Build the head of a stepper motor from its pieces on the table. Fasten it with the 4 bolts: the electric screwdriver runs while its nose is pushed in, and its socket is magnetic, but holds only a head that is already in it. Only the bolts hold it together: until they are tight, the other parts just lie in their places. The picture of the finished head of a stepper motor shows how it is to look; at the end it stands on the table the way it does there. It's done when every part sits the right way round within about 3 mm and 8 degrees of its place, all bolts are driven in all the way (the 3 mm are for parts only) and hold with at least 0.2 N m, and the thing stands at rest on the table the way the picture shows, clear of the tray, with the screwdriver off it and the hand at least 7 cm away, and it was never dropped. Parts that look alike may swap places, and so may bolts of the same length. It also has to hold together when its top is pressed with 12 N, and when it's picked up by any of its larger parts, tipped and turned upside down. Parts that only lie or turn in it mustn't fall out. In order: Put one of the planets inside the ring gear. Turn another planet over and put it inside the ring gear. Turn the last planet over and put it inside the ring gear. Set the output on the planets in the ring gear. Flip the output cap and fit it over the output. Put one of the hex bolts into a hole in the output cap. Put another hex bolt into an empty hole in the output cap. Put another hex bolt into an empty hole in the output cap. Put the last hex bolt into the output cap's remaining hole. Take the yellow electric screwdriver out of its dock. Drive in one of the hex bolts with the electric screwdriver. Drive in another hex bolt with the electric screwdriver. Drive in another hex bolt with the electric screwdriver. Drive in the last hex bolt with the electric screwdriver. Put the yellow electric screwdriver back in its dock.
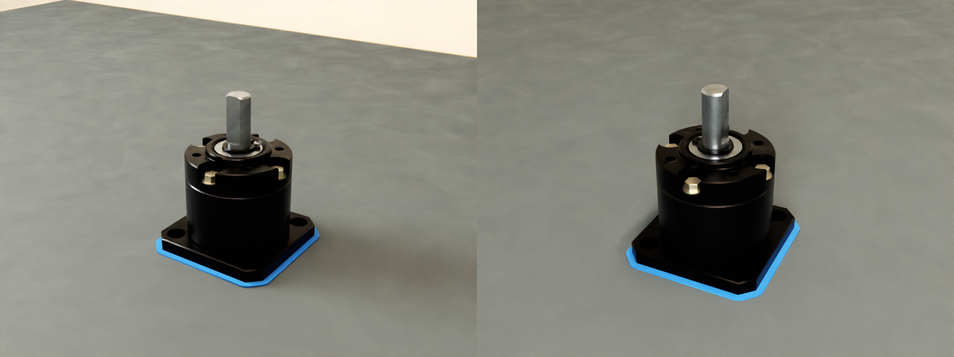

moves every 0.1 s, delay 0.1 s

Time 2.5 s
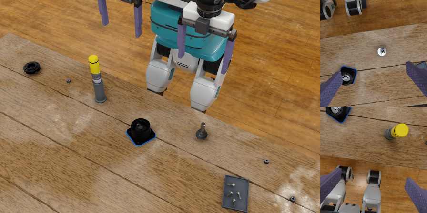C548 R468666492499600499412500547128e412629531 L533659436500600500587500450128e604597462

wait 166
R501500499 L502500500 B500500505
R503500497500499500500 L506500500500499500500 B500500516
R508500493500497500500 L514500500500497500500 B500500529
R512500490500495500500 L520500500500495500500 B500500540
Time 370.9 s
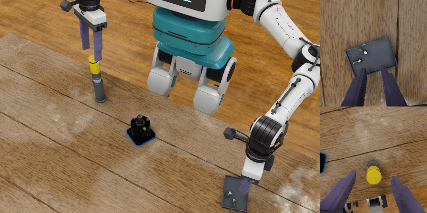C548 R443680474490599492435500576070e404632536 L567724370501600500544500590028e610653431

L494504502500544500500
L495505502500545500500
L495505502500545500500
L495504502500545500500e497499499
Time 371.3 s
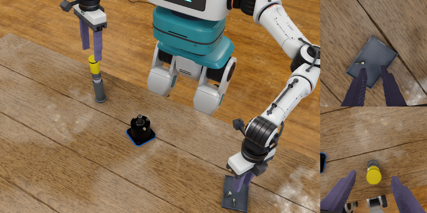C548 R443680474490599492436500576070e404632536 L564726371500600500590500544028e610653431

L495504501500545500500
L496504501500545500500
L496505501500545500500
L496504500500544500500
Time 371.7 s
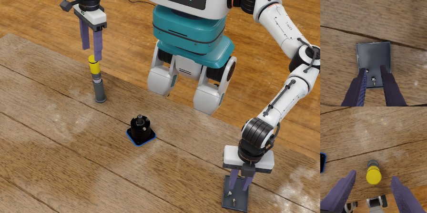C548 R443680474490599492436500576070e403631536 L562728372500600500597500477028e608653431

L497504500500539500500
L498503500500532500500e498498498
L499502500500523500500
L499501500500515500500
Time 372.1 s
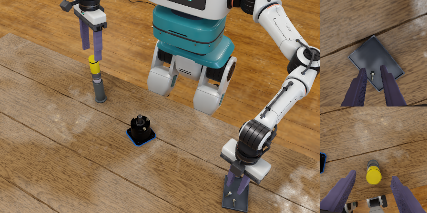C548 R443680474490599492436500576070e403632536 L560729372499600500568501427028e607653430

L499501500500507500500
L500501500
hold
hold
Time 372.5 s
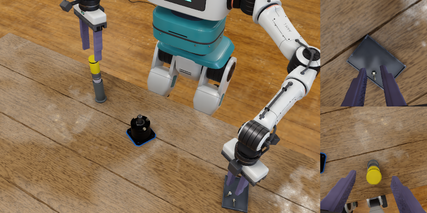C548 R443680474490599492436500576070e404632536 L560730372499600500558500418028e607653430

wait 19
L500500500500500500484
L500501500
L500503500
L500504500
L500505499
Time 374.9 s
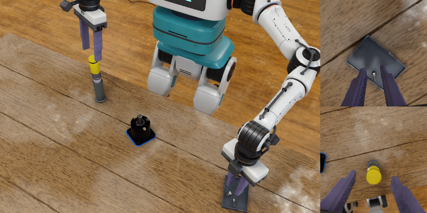C548 R443680474490599492436500576070e404632536 L560730372500600500558501418028e607654430

L500506499
L500506500
L500506501
L500507501
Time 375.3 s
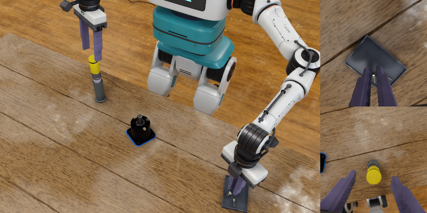C548 R443680474490599492436500576070e404632536 L560733372499600500558501418012e607655430

L500508500
L500507500
L499505500
L499503500
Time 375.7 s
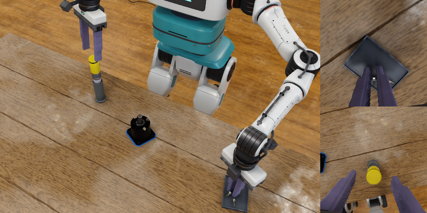C548 R443680474490599492436500576070e404632536 L560736372500600500558501418012e606656430

L500501500
hold
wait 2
L500500500500501500496
hold
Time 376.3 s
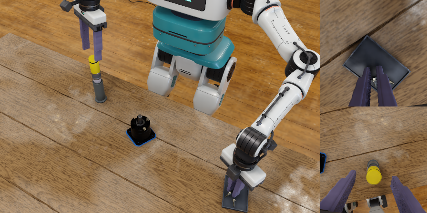C548 R443680474490599492436500576070e404632536 L560737372500600500558500418012e606656430

hold
hold
hold
L500500500500500500497
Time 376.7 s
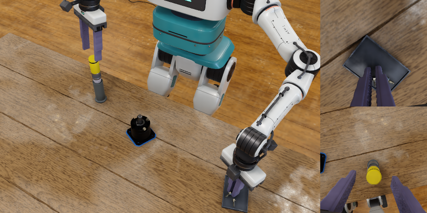C548 R443680474490599492436500576070e404632536 L560737372500600500557500418008e606656430

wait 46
L500499500
L500497500
L500493500500499500500
L499486501500498500500
L496480503502496501500
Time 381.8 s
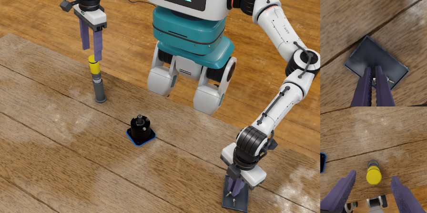C548 R443680474490599492436500576070e404632536 L560735372500600500557500418008e606656430

L488476507504491504500
L477475511507485507500
L466476516511477509500
L457480521514472510500e489497496
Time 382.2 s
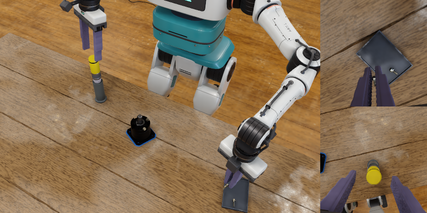C548 R443680474490599492436500576070e404632536 L555725375493600505568508427008e606653430

L452485525517470510500
L449488527519469510500
L449491529521468509500
L449492530523469507500
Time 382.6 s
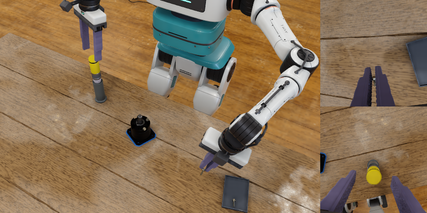C548 R443680474490599492435500576070e404632535 L534718385472594521589533469008e601654428

L450493530525471506500e488510499
L450493529527473505500
L451494527529474504500
L451496526530475503500
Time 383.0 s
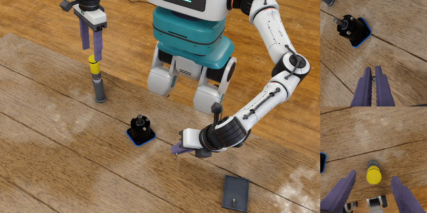C548 R443680474490599492435500576070e404632536 L511714397451579536587543524008e596659428

L450497525531477501500e481516502
L451497524531479500500
L457498521528483500500
L466499518524487500500
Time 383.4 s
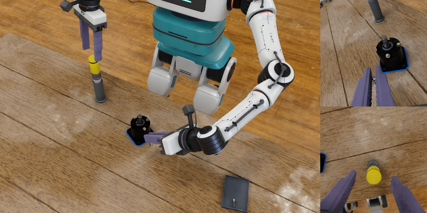C548 R443680474490599492436500576070e404632536 L489713408435558549570522568008e587666429

L476499512517491500500
L485499507510494500500
L493500503
hold
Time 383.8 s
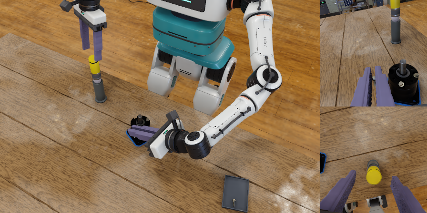C548 R443680474490599492436500576070e404632536 L478712414427544552559501581008e581672430

L500500500500500500500
hold
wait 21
L500501504
L500501510
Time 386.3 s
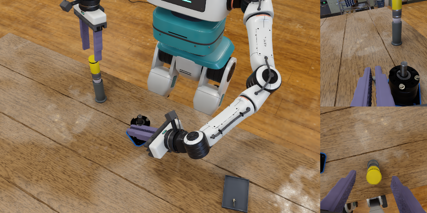C548 R443680474490599492436500576070e404632536 L478712414427544552558501581008e581672431

L500501516
L499502521
L498503521e512502502
L498504518
